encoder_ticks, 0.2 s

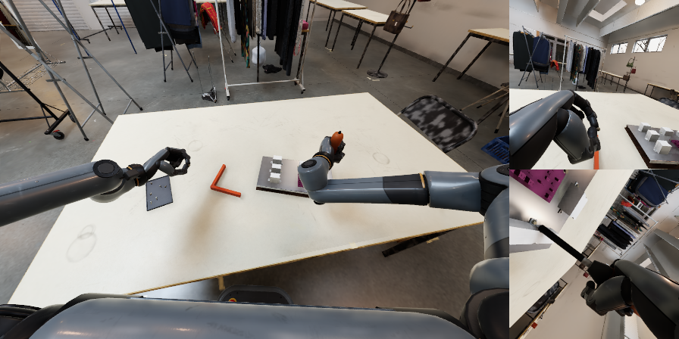R joints 64 63 -98 112 -8 -101 35, 584 -310 179, 26 -96 -7, 96 26 -6, 0, tips 38 58 105, 24 37 70, 6 37 69, -12 33 64. L joints -17 98 -4 130 143 2 -4, 496 237 170, 23 -77 -60, -97 -12 -22, 0, tips 17 -40 107, 24 -51 108, 6 -45 65, -13 -42 58. Torso joints 613. Base. Camera 127 3 603, 64 2 -77, 4 -100 0
2771,2765,931,3326,1958,896,2451,0,38,58,105,24,37,70,6,37,69,-12,33,64,1850,3163,2000,3527,3670,2072,2007,0,17,-40,107,24,-51,108,6,-45,65,-13,-42,58,613,0,0,2048

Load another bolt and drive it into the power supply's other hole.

2782,2780,942,3346,1969,895,2438,0,37,60,104,24,46,56,8,46,57,-12,44,54,1924,3092,1940,3584,3717,2211,2044,0,18,-41,106,24,-48,107,6,-44,65,-13,-42,58,600,0,0,2048
